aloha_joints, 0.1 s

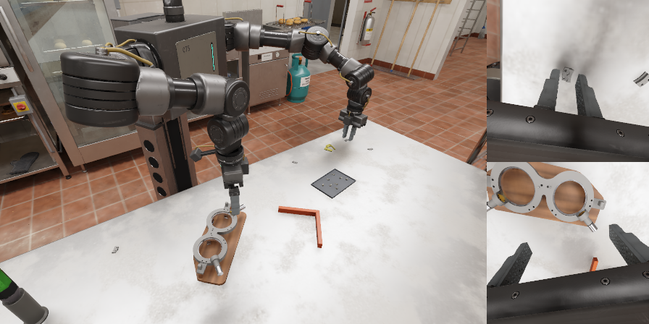R joints 107 45 -116 125 -72 2 129, 431 -300 151, 0 0 -100, -62 78 0, 110. L joints 88 29 -124 52 -60 19 4, 634 402 23, 0 0 -100, 90 -43 0, 24. Torso joints 708. Base. Camera 714 -734 642, -40 70 -59, 88 48 -2
[1.536, 0.503, -2.164, 0.914, -1.046, 0.332, 0.071, 0.22, 1.874, 0.790, -2.020, 2.190, -1.258, 0.042, 2.259, 1.00, 0.708, 0.000, 0.000, 0.000]

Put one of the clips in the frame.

[1.530, 0.500, -2.164, 0.907, -1.043, 0.333, 0.072, 0.22, 1.874, 0.789, -2.020, 2.189, -1.258, 0.042, 2.258, 1.00, 0.708, 0.000, 0.000, 0.000]
